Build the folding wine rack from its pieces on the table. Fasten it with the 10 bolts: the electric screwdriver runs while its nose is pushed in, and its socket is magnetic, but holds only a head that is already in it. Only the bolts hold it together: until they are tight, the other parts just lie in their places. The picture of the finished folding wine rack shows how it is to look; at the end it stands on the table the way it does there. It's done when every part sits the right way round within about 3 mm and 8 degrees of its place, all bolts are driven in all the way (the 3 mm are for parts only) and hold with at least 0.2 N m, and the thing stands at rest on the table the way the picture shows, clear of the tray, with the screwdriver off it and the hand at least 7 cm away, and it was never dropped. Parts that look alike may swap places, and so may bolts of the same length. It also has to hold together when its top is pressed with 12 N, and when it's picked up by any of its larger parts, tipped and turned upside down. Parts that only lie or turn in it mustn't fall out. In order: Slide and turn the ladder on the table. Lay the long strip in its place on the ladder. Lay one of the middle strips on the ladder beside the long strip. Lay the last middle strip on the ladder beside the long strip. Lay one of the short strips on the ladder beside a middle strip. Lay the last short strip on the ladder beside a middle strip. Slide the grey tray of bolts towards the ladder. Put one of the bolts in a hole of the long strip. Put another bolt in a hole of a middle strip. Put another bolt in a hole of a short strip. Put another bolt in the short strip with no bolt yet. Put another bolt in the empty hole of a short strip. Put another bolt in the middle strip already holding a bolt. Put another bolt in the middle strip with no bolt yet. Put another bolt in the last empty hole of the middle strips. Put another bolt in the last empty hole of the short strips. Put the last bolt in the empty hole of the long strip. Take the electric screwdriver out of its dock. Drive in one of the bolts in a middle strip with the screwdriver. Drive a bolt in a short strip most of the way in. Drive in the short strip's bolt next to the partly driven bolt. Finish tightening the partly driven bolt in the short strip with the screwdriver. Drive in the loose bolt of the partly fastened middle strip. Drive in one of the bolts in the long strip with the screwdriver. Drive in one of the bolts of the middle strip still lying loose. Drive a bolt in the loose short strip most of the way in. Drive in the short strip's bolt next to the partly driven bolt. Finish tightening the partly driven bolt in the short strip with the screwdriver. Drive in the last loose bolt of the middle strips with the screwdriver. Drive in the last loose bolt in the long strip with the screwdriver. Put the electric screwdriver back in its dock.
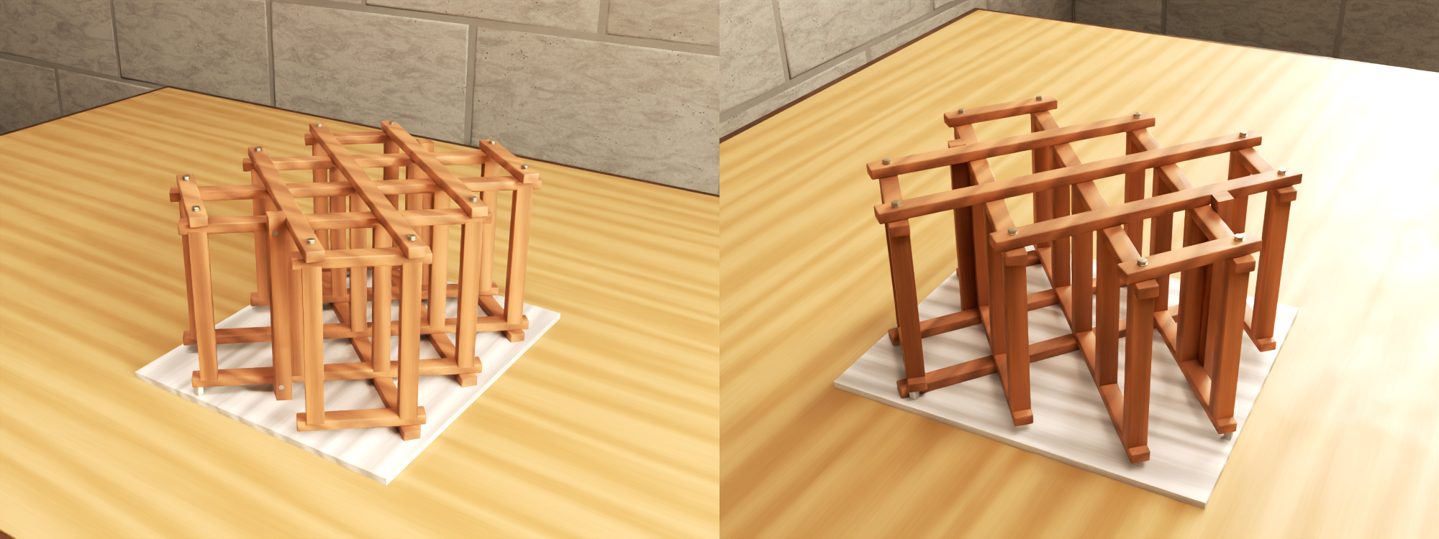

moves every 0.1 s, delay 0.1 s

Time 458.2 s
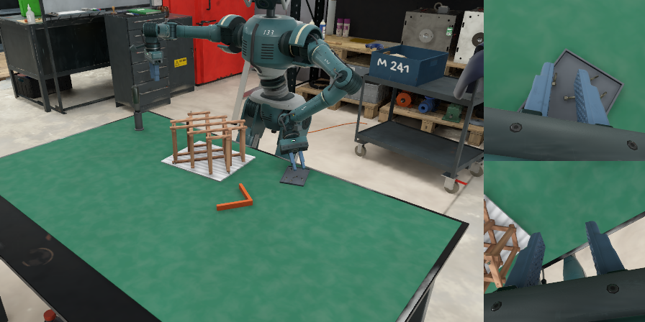C527 R398636727499600499452500588046e407595802 L557700621517561422402514489024e597617641

L504506500
hold
hold
hold
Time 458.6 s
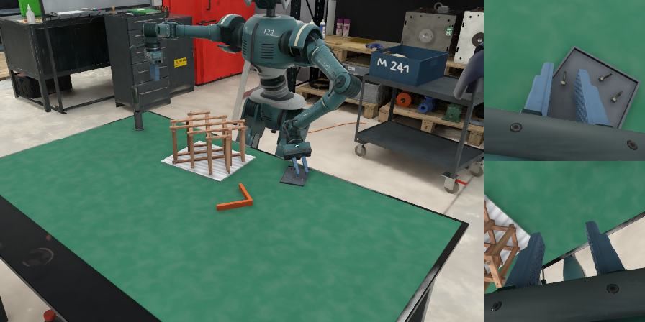C527 R399636728499600499452500588046e407595802 L558703621516558420401513490024e597618641

hold
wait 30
L500500499500500500497
L500501499500500500507
L499503499500499500495
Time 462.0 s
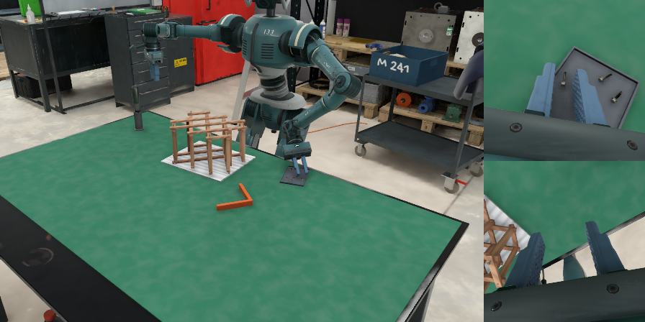C527 R398636728499600499452500588046e407595802 L558703621516558420401513490021e597618641

L499504499
L500504499500499500495
L500505499
L499504499
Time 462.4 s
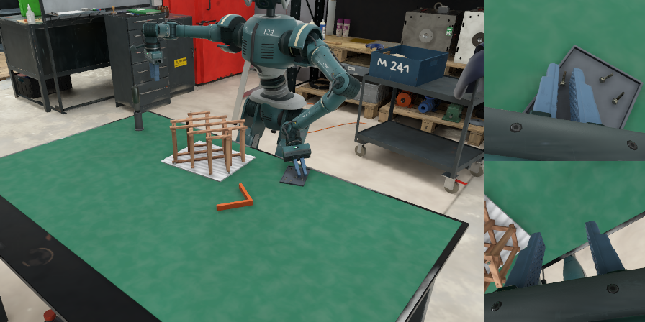C527 R399636728499600499452500588046e407595802 L558705620517558420402513489013e595619641

L499503500
L500503501
L500503500
L500502500
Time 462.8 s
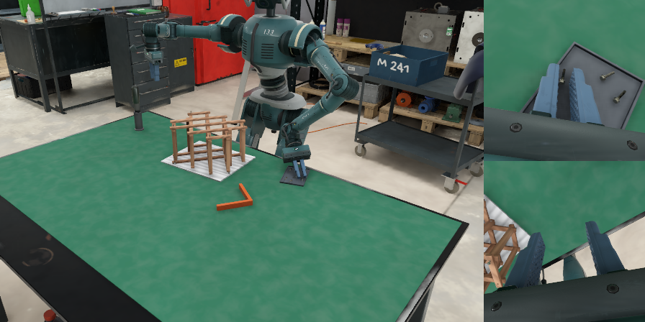C527 R399636728499600499452500588046e407595802 L558706620517558420402513489013e595620641

L500502500
L500503500
L500500500
hold
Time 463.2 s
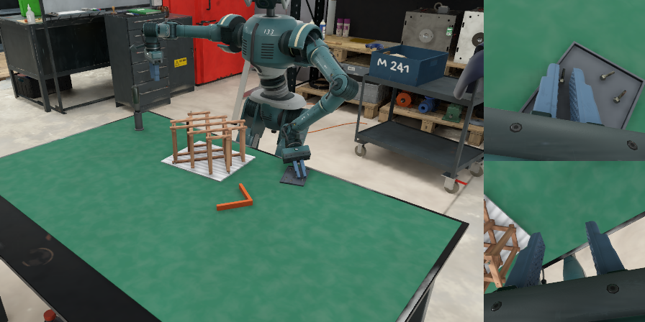C527 R398636728499600499452500588046e407595802 L558706620517557420402513489013e594620641

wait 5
L500501500
L501501500500500500487
hold
L501501500
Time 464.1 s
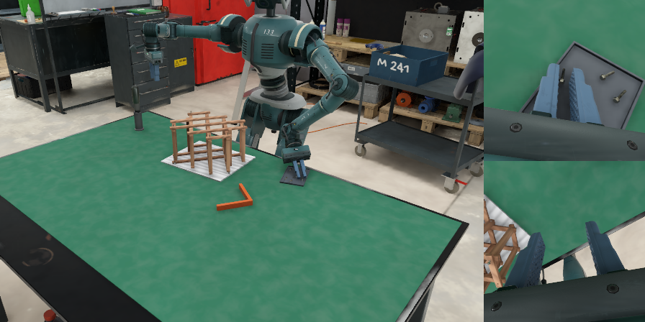C527 R398636728499600499452500588046e407595802 L558706620517558420401513489006e595620641

L500501500
hold
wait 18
L500499500
L499495500
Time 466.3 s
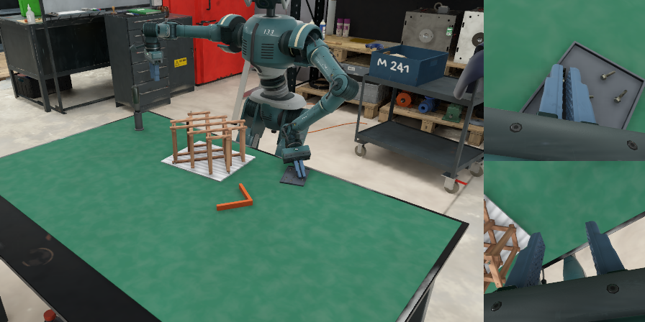C527 R398636728499600499452500588046e407595802 L558706620517558420402513489006e595620641

L496487500502499500500
L491477502505498500500
L484469503508497500500
L477466504511496501500
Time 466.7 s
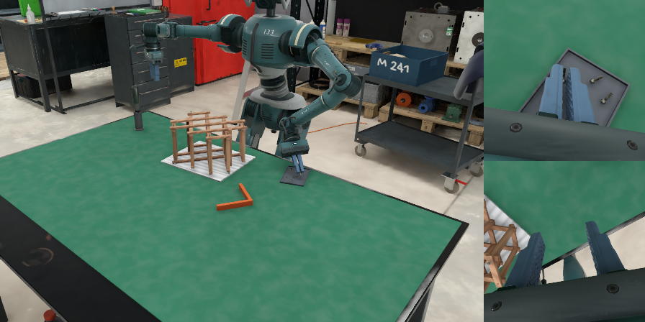C527 R399636728499600499452500588046e407595802 L555699621518562424402514488006e597617640

L473464505514496501500
L472463506515495502500
L471463507515495502500
L471464507515495502500e489481493
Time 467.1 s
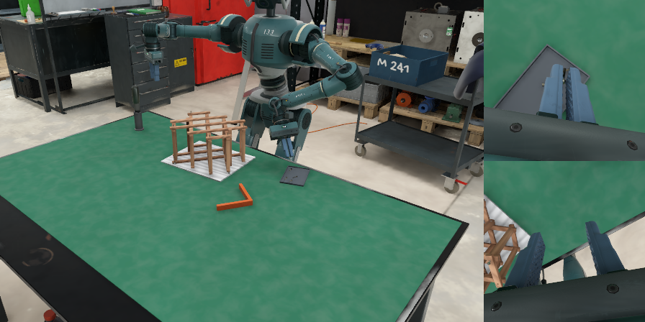C527 R399636728499600499452500588046e407595802 L542681623521579442402514483006e596607638

L471463508516495503500
L471463508515494504500
L470465508515494504500
L469467507515494504500
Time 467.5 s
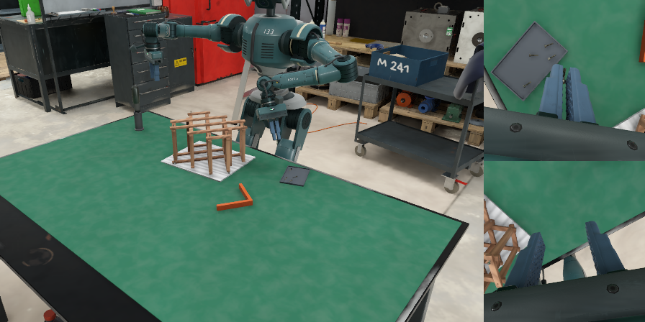C527 R399636728499600499452500588046e407595802 L528664627520591464403513479006e590600635

L466472508515494505500
L461481509515494505500
L456490509515494505500
L452496509514494506500
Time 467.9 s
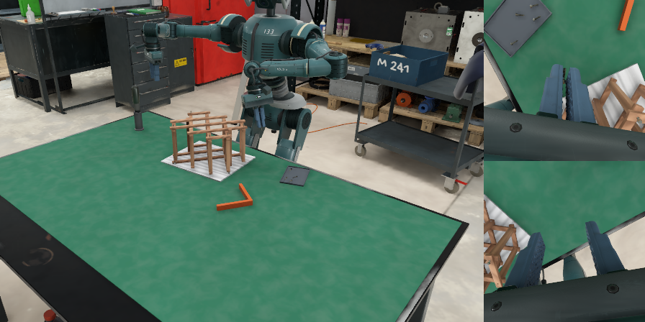C527 R399636728499600499452500588046e407595802 L511655630515598488405511472006e578598633

L450500509513494507500e464502499
L450501509513494508500
L449501508514494508500
L450503508514493508500
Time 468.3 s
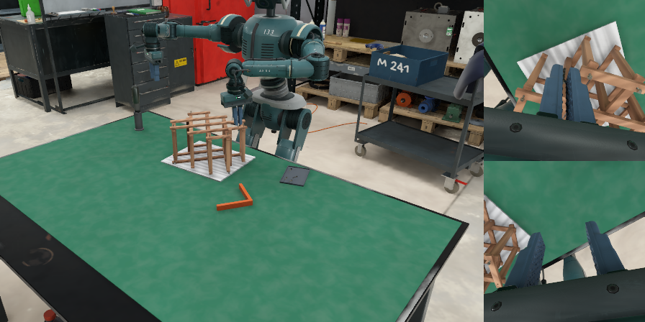C527 R398636728499600499452500588046e407595802 L489655634505599510406508466006e561600633

L450505509513493508500
L450507509512493508500
L449507509512493509500
L449506508512493509500
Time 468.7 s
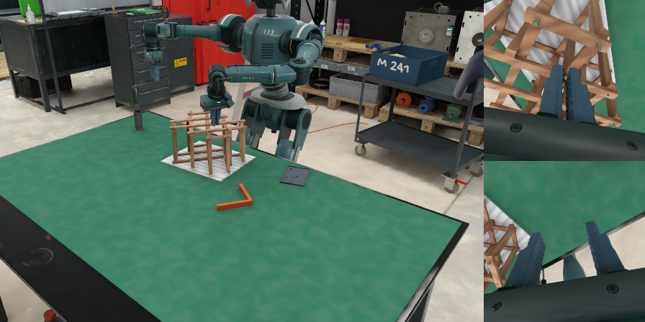C527 R398636728499600499452500588046e407595802 L469657638493596527409505458006e549604636

L453506507511493509500e467508516
L462506506508494507500
L475507504506496505500
L488507501503498503500
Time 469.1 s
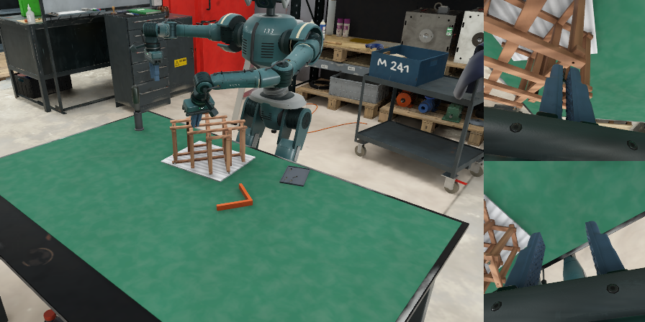C527 R398636728499600499452500588046e408594802 L449660641478588541413502450006e532609644

L496505500
L499503500
L500502500
hold
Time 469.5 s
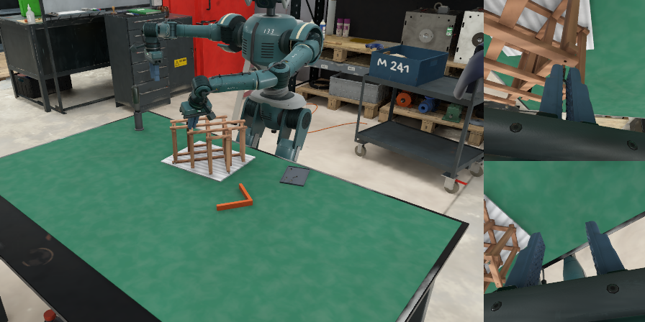C527 R399636728499600499452500588046e408595802 L448662641477588542414501449006e531610645

hold
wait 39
L500501500
hold
L500502500501500499500
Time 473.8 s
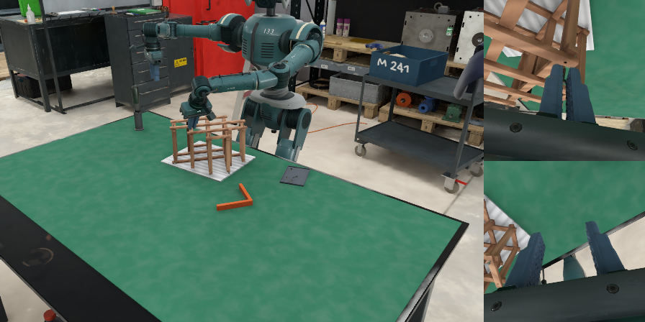C527 R398636728499600499452500588046e407595802 L448662641477588542414501449006e531610645

L499504500501500498500
L499504501
L500503500500499499500
L500502499
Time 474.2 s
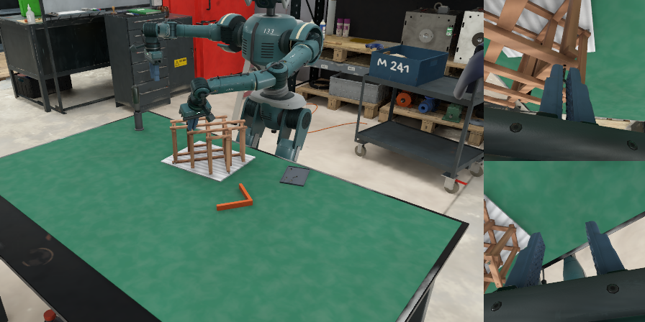C527 R398636728499600499452500588046e407595802 L448664641478588542414503449006e530610646

L500502500
hold
L500501500
L500502500
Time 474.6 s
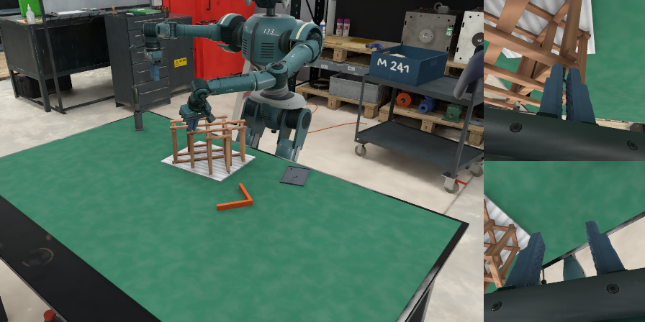C527 R398636728499600499452500588046e407595802 L448664641478588542414504449006e529611646

L500502500
L500502500
L500502500
L500503500
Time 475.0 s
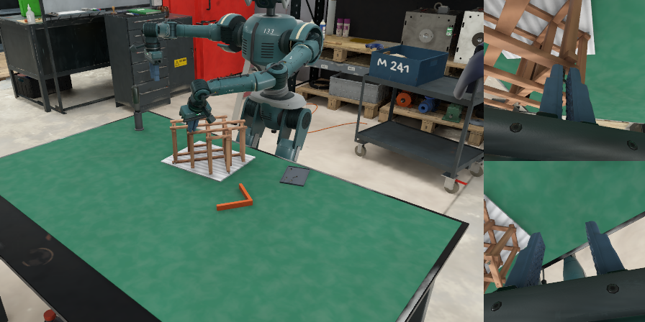C527 R398636728499600499452500588046e407595802 L448665641478588542414504449006e529611646

L500503500
L500502500
L500502500
hold
